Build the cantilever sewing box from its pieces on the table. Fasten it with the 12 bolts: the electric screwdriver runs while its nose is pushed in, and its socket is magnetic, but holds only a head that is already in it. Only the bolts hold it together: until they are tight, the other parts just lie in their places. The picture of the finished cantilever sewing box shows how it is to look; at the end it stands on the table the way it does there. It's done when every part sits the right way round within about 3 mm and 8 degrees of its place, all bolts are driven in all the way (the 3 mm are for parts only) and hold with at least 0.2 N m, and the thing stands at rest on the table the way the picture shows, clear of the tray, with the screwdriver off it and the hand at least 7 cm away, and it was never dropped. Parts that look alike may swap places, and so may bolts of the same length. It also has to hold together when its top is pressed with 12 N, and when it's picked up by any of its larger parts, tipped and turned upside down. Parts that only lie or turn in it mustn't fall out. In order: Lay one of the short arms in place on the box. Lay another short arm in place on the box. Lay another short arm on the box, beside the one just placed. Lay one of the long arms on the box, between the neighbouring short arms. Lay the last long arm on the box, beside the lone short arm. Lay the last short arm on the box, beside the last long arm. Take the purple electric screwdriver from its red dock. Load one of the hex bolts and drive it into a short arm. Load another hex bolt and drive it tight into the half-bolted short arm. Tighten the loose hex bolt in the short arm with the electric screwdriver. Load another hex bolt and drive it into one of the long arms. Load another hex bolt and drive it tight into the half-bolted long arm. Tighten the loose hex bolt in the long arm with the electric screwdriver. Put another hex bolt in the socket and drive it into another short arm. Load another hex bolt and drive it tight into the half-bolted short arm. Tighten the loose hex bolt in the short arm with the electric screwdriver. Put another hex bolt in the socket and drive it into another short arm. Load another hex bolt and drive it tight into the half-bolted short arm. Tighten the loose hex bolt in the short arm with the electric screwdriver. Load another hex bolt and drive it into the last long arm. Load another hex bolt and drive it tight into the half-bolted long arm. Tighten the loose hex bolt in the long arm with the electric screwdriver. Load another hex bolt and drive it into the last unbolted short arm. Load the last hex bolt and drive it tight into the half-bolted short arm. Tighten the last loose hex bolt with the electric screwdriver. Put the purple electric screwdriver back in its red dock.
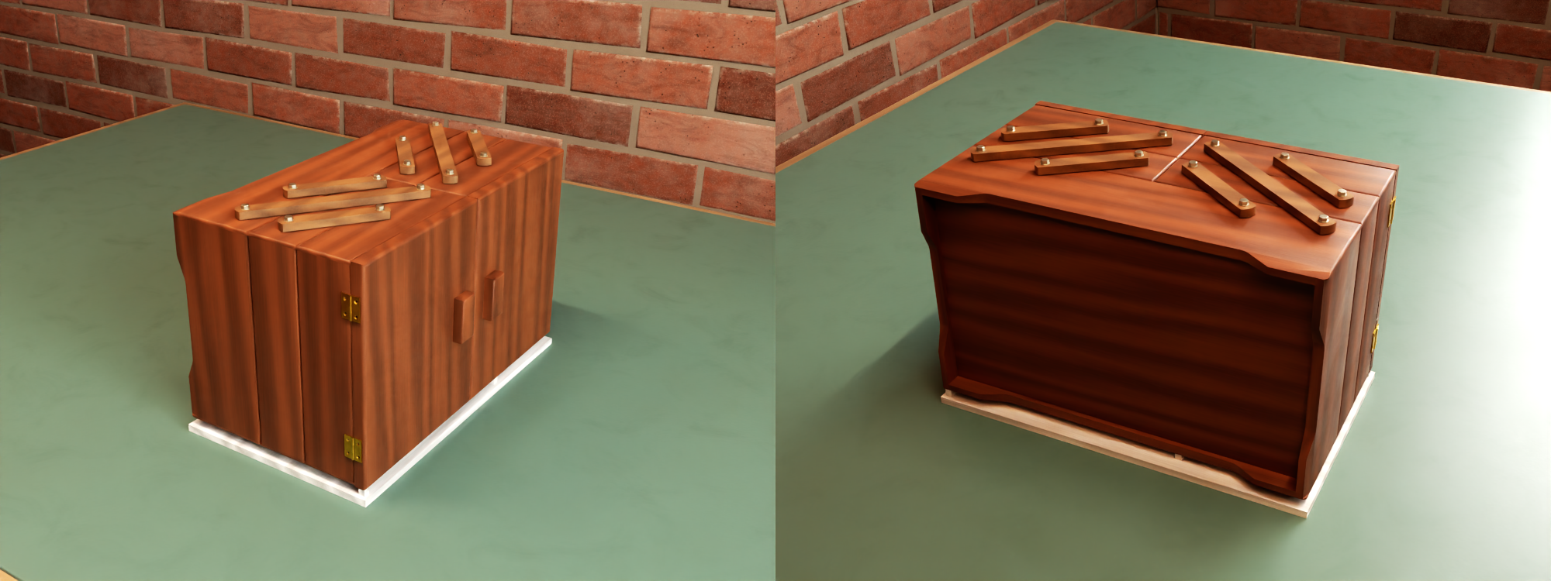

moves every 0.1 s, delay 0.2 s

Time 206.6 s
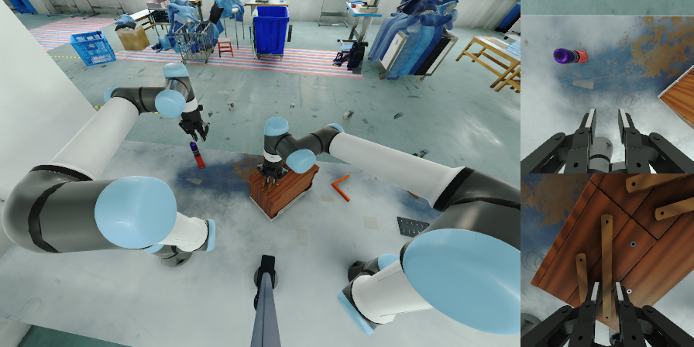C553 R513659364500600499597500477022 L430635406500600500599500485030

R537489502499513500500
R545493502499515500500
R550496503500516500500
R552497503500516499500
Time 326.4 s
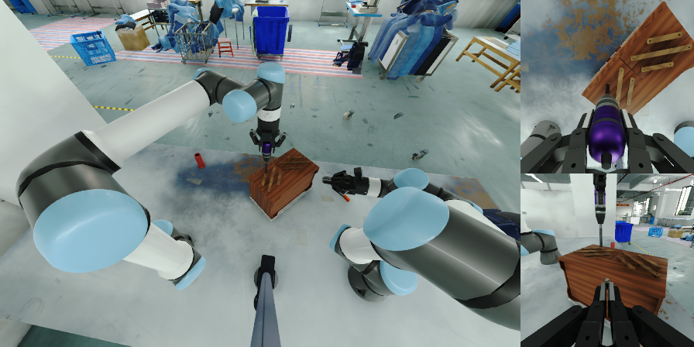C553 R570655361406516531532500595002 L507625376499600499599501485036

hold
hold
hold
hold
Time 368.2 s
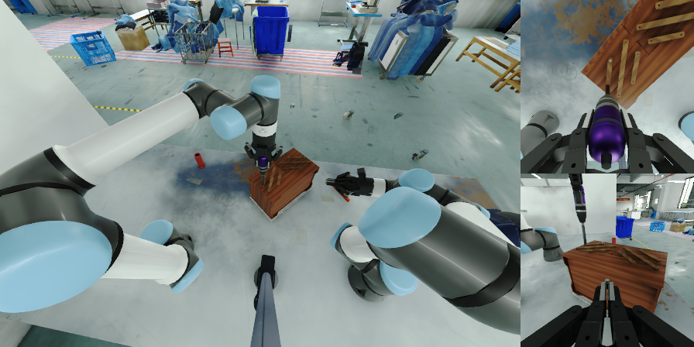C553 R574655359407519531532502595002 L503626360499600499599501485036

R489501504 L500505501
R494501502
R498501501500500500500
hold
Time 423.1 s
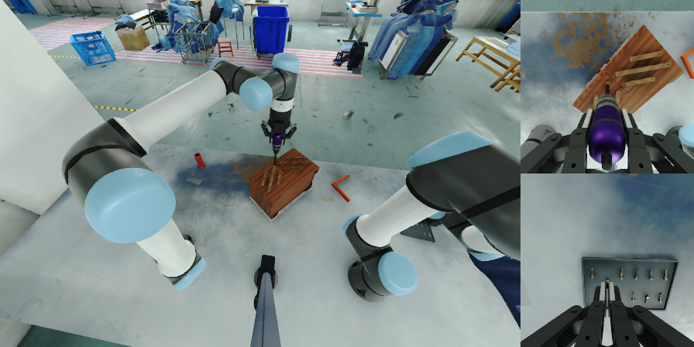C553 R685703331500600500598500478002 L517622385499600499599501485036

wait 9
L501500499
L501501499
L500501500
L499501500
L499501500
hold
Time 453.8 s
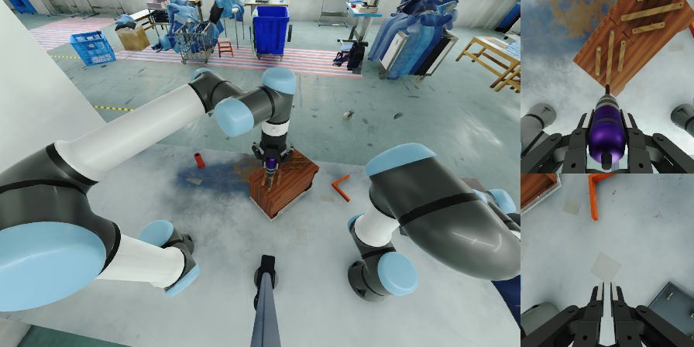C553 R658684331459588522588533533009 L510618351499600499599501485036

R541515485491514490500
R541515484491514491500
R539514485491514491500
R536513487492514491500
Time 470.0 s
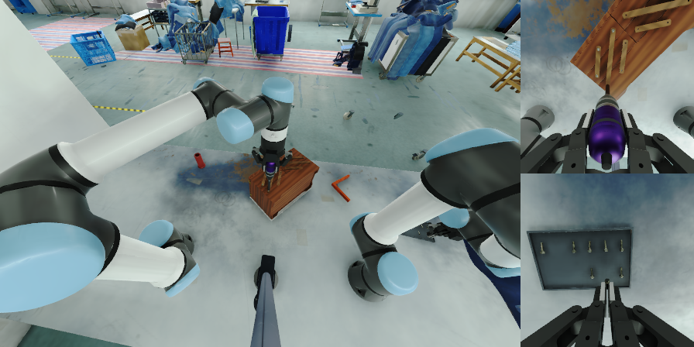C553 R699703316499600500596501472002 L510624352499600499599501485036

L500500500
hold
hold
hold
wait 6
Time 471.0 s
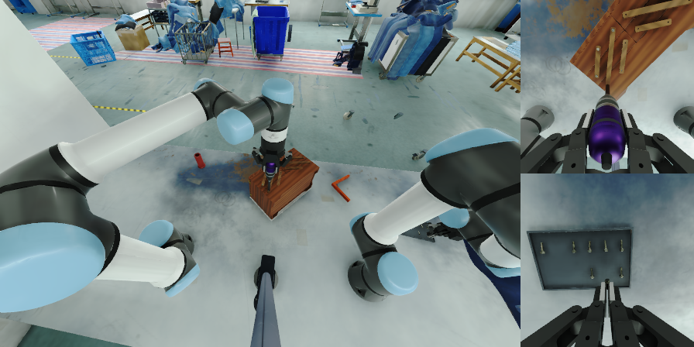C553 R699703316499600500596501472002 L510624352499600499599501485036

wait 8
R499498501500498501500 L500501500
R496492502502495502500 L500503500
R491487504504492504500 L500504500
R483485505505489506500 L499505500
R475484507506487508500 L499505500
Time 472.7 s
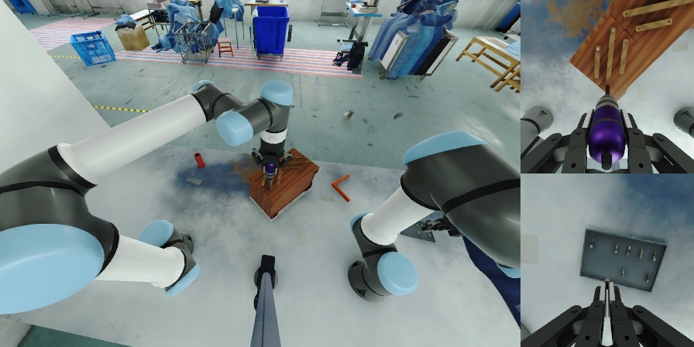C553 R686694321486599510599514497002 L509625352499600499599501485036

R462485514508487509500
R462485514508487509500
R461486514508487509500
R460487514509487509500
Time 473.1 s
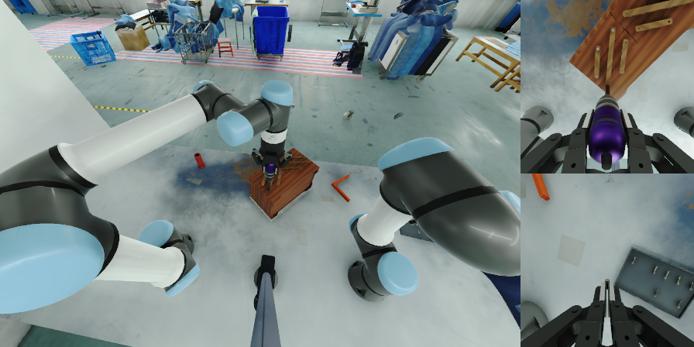C553 R670687327473595517595524518002 L510625352499600499599501485036

R461488514509487509500
R462488514509488509500
R462486514509488509500 L500504500
R462485513510488509500
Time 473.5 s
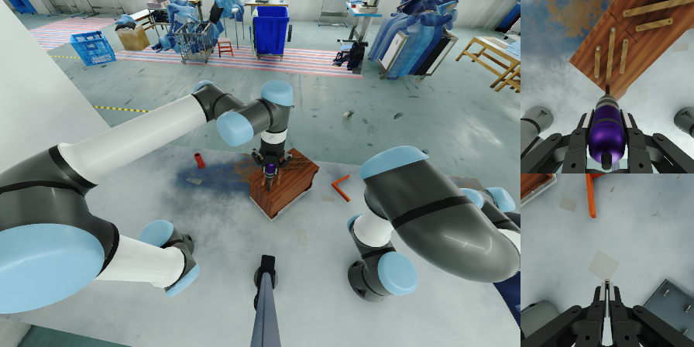C553 R656683332461589521588530536002 L510625352499600499599501485036

R462485512510489509500 L500504500
R462485511510489509500
R461486511511489509500
R461486511511489509500 L500504500
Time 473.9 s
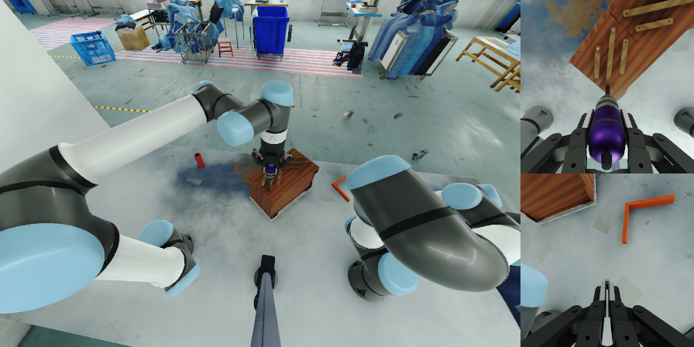C553 R637676338445580526575533557002 L510625352499600499599501485036

R462485512511490510500
R462485513511490510500 L500505500
R462486514511491510500
R463487514512491510500
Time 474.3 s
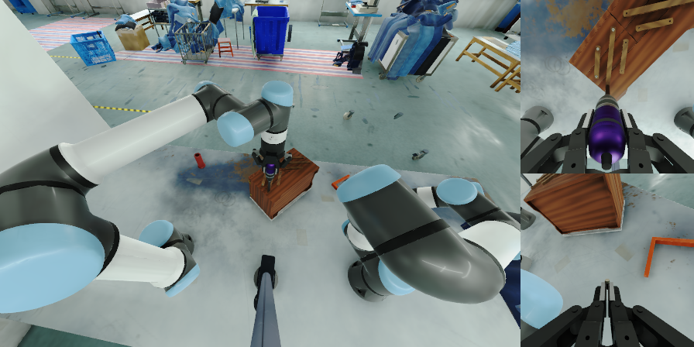C553 R622670342433569528563532571002 L510626352499600499599501485036

R463487513513492510500 L500505500
R463486513512493510500
R462485513513493511500
R463486513513494511500 L500505500
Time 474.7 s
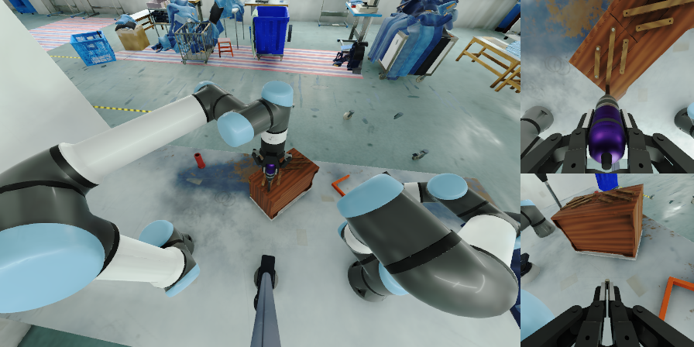C553 R604663349420553529547524585002 L510626352499600499599501485036

R462488515513495511500
R462489515513496511500 L500505500
R464491512514497511500
R468493510513498510500
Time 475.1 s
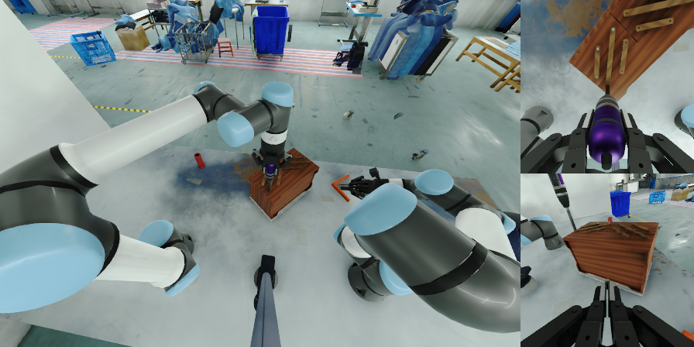C553 R590658354412538529537516592002 L510626352499600499599501485036

R471495509511499509500
R474497508508500506500
R478498508504500504500
R481499507
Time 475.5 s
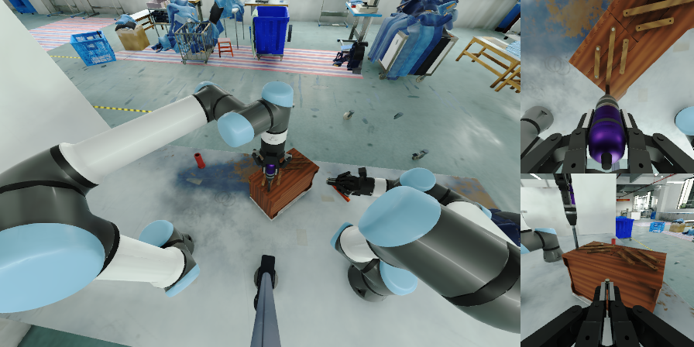C553 R574655360407518531532502595002 L510626352499600499599501485036

R487501505 L500505501
R492501503501501500500
R496501501
hold
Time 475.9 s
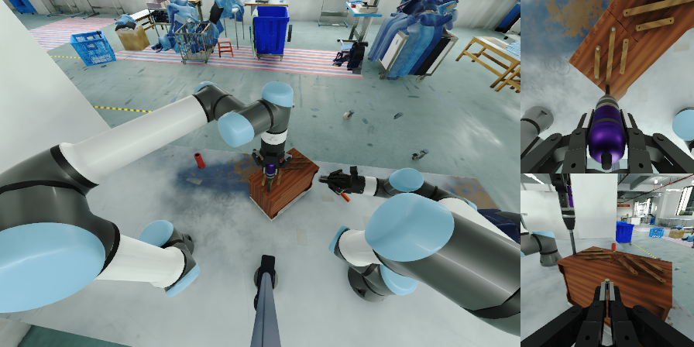C553 R567655362406515531531501595002 L510626352499600499599501485036

hold
hold
L500504500
hold
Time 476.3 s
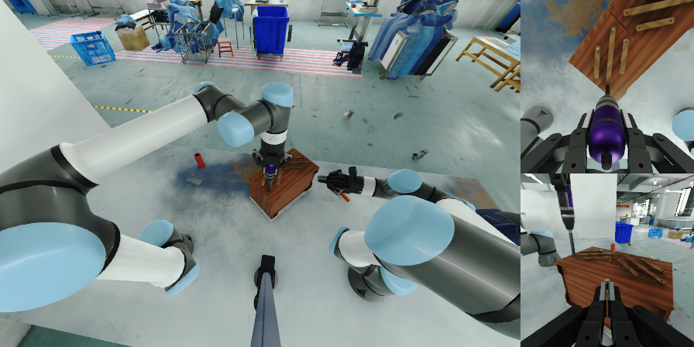C553 R566655362406515532532500595002 L510626352499600499599501485036

hold
L500503500
L500501500
L500498500
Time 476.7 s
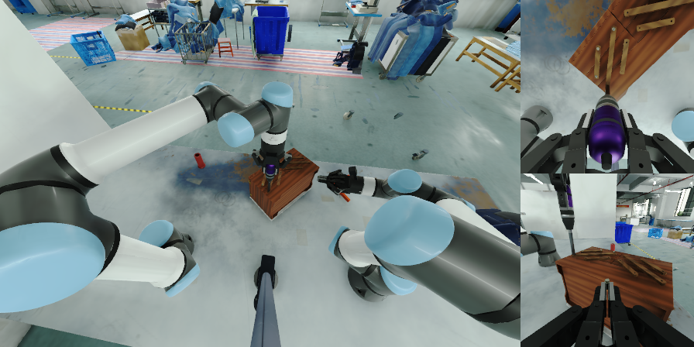C553 R566655362406515532532500595002 L510626352499600499599501486036

L500498500
L500499500
hold
hold
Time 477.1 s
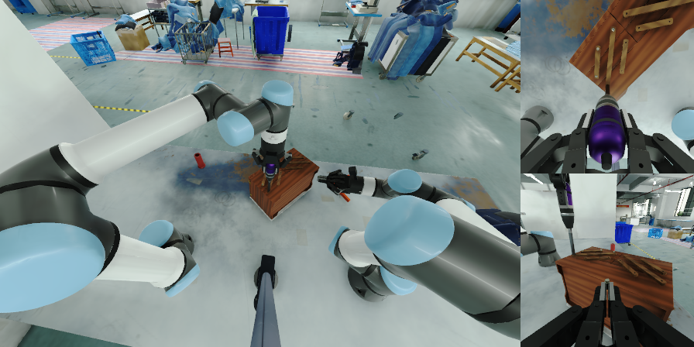C553 R566655362406515532532500595002 L510625352499600499599501485036

hold
hold
hold
hold
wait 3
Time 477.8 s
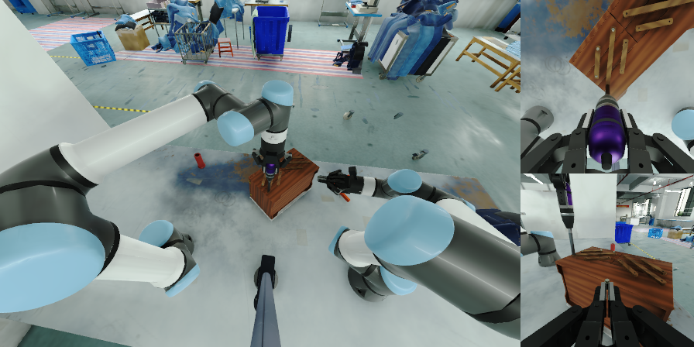C553 R566655362406515532532500595002 L510625352499600499599501485036

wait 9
L500498500
L500496500
L500494500
hold
hold
L500499500
hold
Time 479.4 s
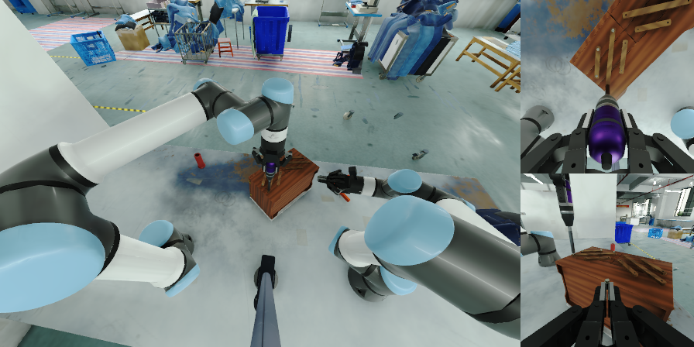C553 R566655362406515532532500595002 L510624352499600499599501485036

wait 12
L500498502
L501495507
L503493513
L505493521
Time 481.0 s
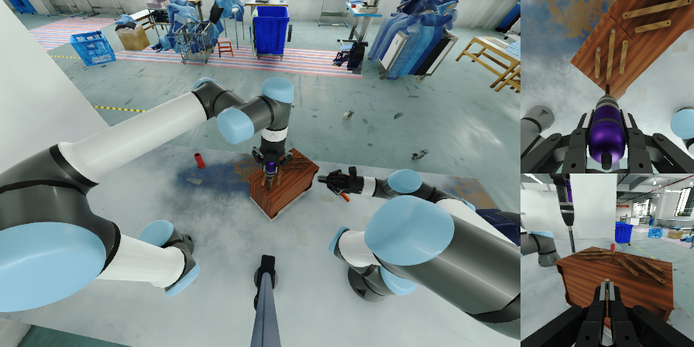C553 R566655362406515532532500595002 L510623352499600499599501485036

L507494529
L509497533
L510499534
L509500535
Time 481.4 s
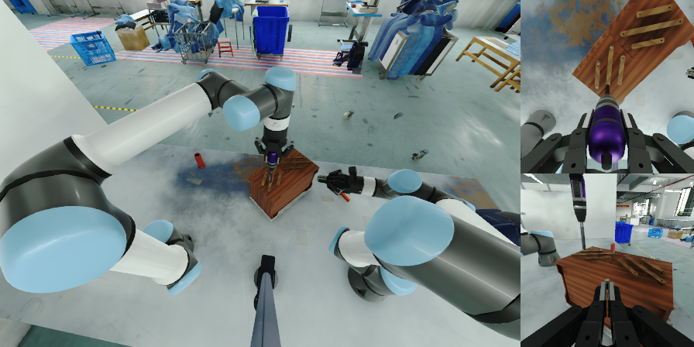C553 R566655362406515532532500595002 L512621363499600499599501485036

L508500534
L507501531
L507502526
L505503520
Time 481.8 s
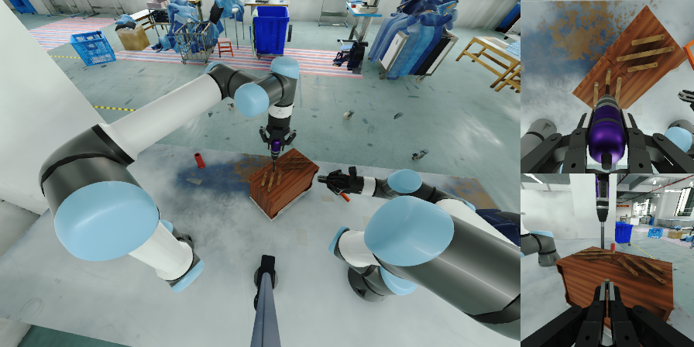C553 R566655362406516532532500595002 L516621376499600499599501485036

L502504514
L501504508
L501503503
hold
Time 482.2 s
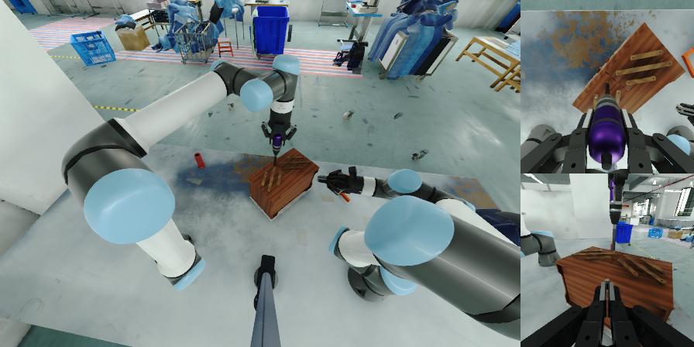C553 R566655362406515532532500595002 L518623385499600499599501485036

hold
hold
hold
hold
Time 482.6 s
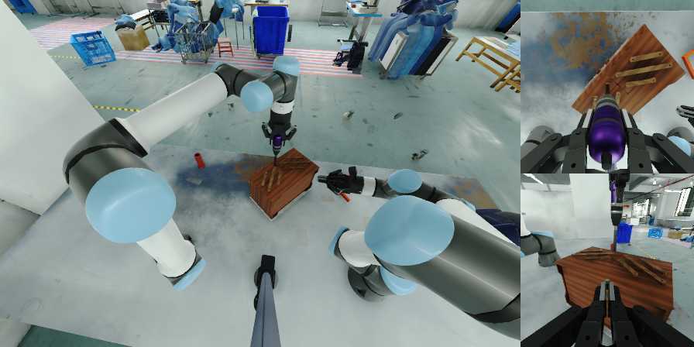C553 R566655362406515532532500595002 L518624386499600499599501485036

hold
hold
hold
hold
hold
hold
hold
hold
hold
hold
hold
hold
hold
hold
L500499499
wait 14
L500500500
hold
L500500500
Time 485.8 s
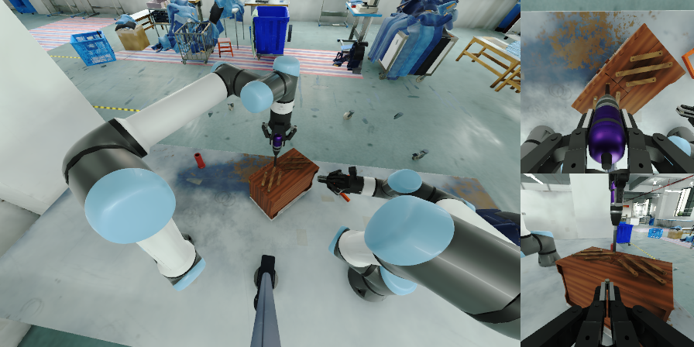C553 R566655362406515532532500595002 L518624385499600499599501485036

L500500500
hold
hold
hold
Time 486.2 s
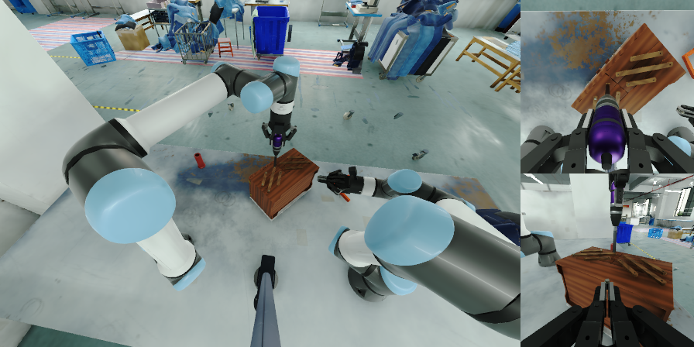C553 R566655362406515532532500595002 L518624385499600499599501485036

hold
hold
hold
hold
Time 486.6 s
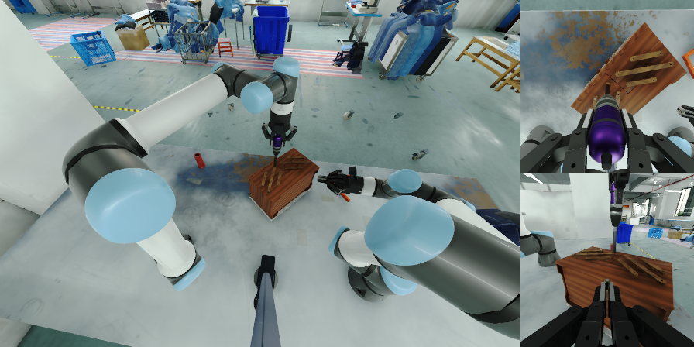C553 R566655362406515532532500595002 L518625385499600499599501485036

hold
hold
hold
hold
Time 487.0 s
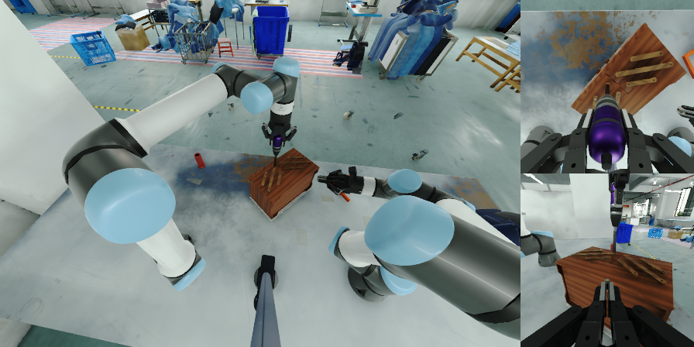C553 R566655362406515532532500595002 L518625385499600499599501485036

hold
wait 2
L500499500
L500500500
L500502499
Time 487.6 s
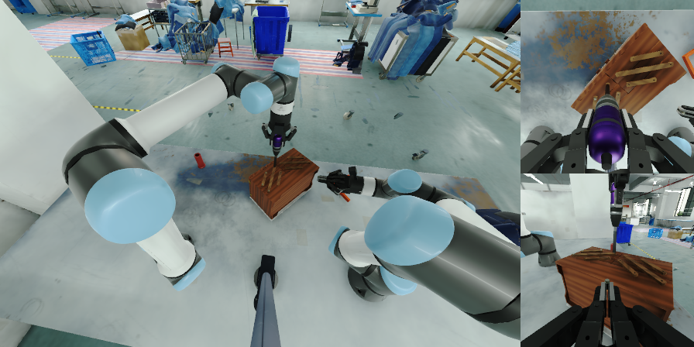C553 R566655362406515532532500595002 L518625385499600499599501485036

L500503499
L500504500
L500505500
L500505500
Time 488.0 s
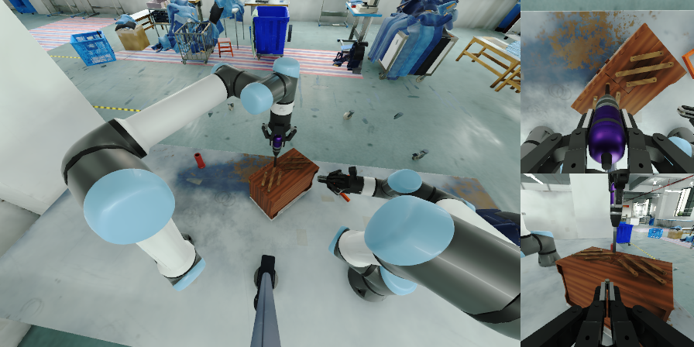C553 R566655362406515532532500595002 L518625385499600499599501485036

L500505499
hold
L500505500
hold
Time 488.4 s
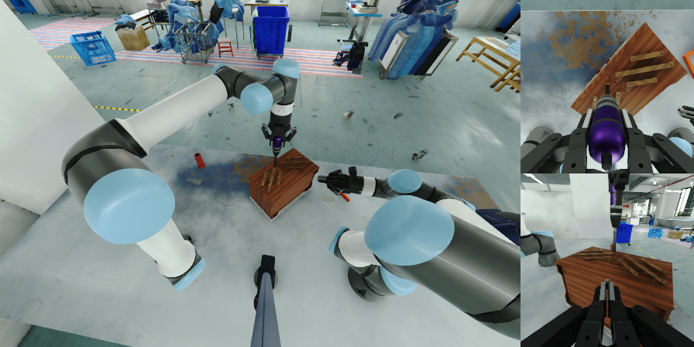C553 R566655362406515532532500595002 L518625385499600499599501485036

L500505500
L500505500
hold
hold
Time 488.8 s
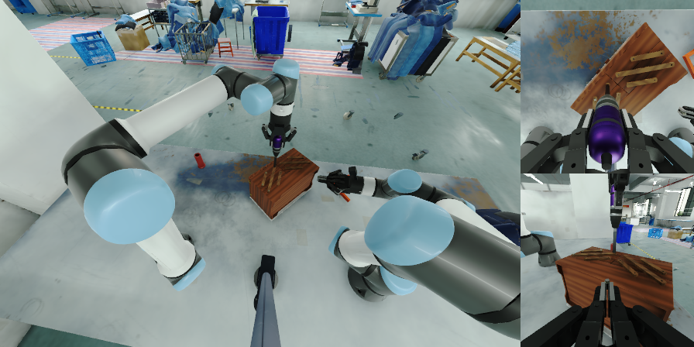C553 R566655362406515532532500595002 L518626385499600499599501485036

hold
hold
hold
hold
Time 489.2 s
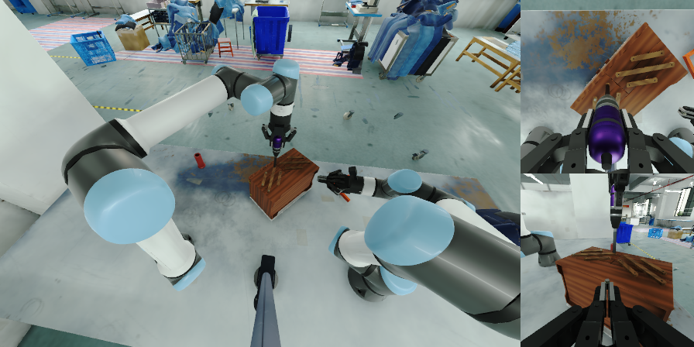C553 R566655362406515532532500595002 L518626385499600499599501485036

hold
hold
L500505500
hold
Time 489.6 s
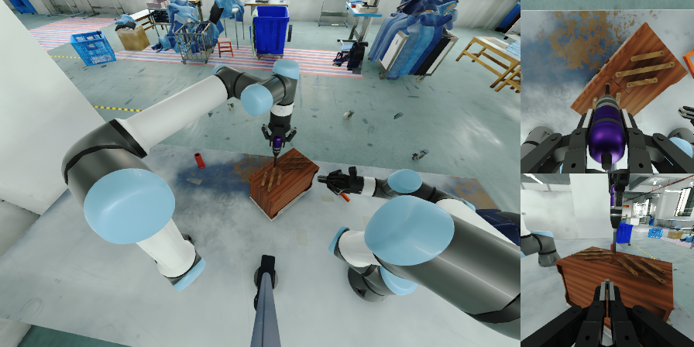C553 R566655362406515532532500595002 L518626385499600499599501485036

hold
L500504501
hold
hold
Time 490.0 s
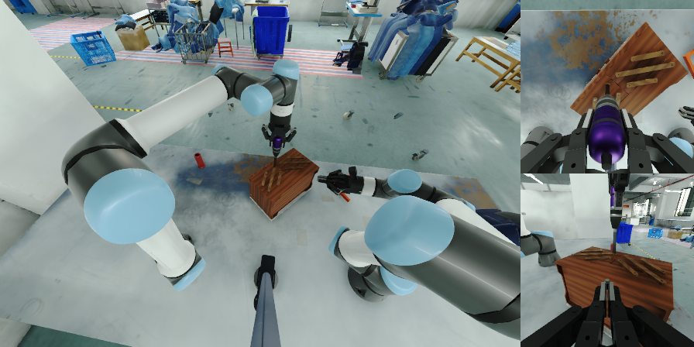C553 R566655362406515532532500595002 L518626385499600499599501485036

L500505499
hold
hold
hold
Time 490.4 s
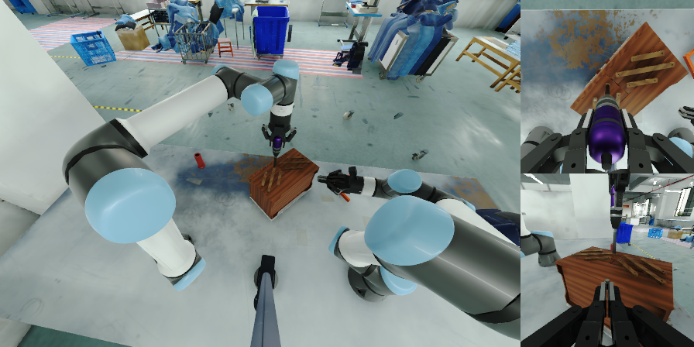C553 R566655362406515532532500595002 L518626385499600499599501485036

L500504500
hold
hold
hold
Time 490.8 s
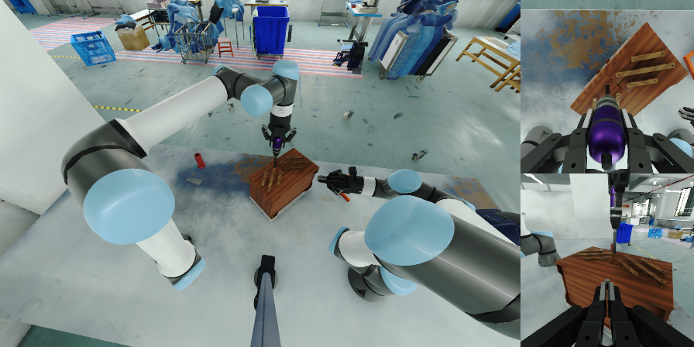C553 R566655362406515532532500595002 L518626385499600499599501486036

hold
L500503500
L500501500
L500499500
L500499500
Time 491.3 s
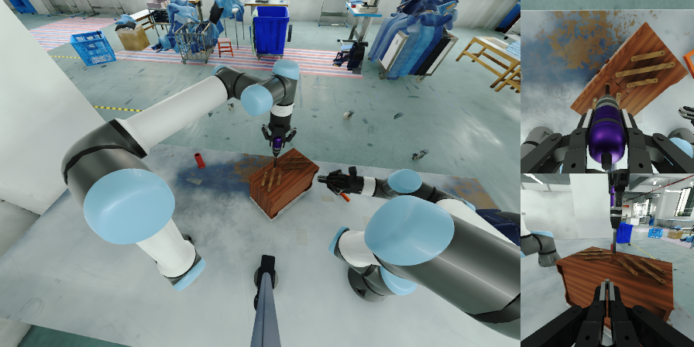C553 R566655362406515532532500595002 L518626385499600499599501485036

L500500500
hold
hold
hold
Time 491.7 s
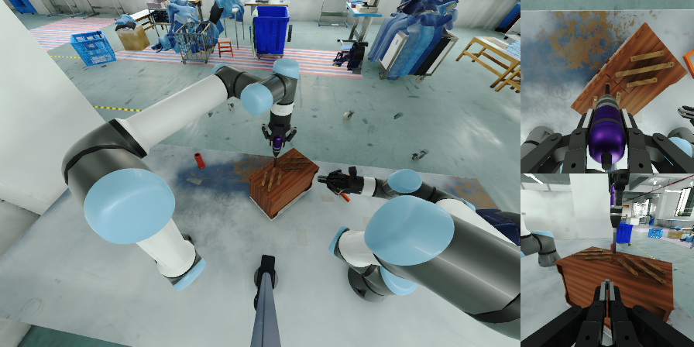C553 R566655362406515532532500595002 L518625385499600499599501485036

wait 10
L500499500
L500496500
L500494500
L500494500
hold
hold
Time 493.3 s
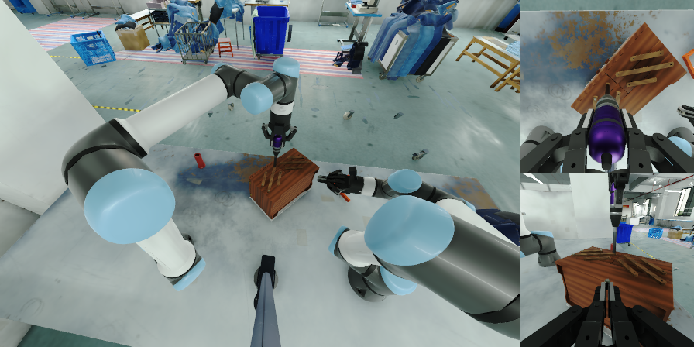C553 R566655362406515532532500595002 L518624385499600499599501485036

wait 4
L500497500
L501489500
L504482498
L514478494
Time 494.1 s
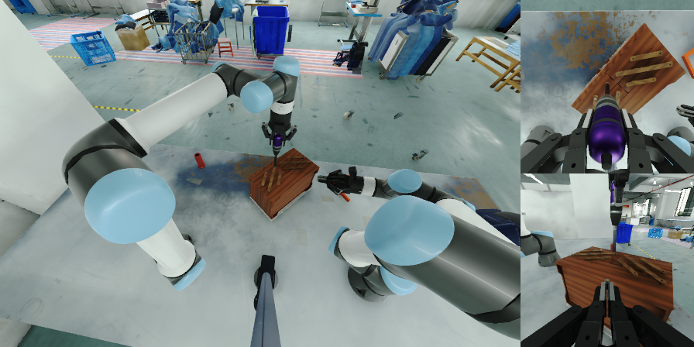C553 R566655362406515532532500595002 L518624385499600499599501485036

L525480491
L533485487
L538490484
L540494483
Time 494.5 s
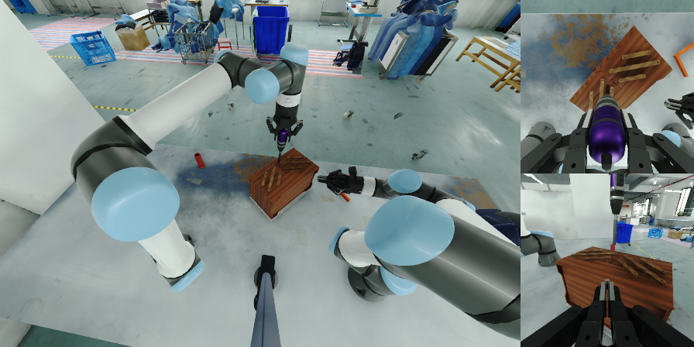C553 R566655362406515532532500595002 L524615383499600499599501485036

L539497484
L541498484
L542499484
L538499487
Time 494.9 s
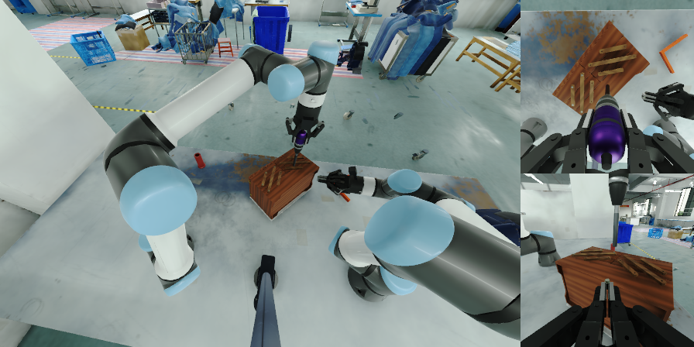C553 R566655362406515532532500595002 L540612376498600499599502485036

L533499488
L528499489
L523500491
L515500494
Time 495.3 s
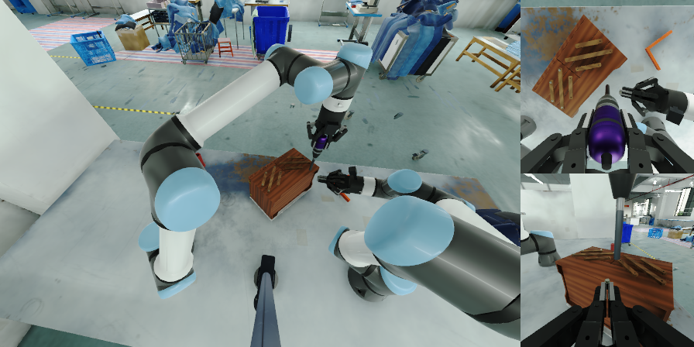C553 R566655362406515532532500595002 L557612370498600499599502485036

L510500496
L505499498
hold
hold
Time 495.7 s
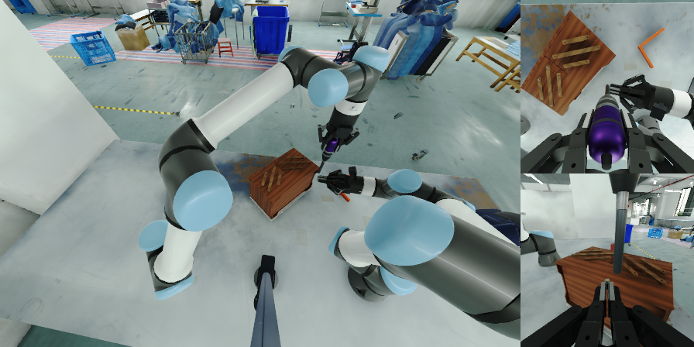C553 R566655362406515532532500595002 L565612367499600499599501485036

hold
hold
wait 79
L499500498
L498501494500498500500
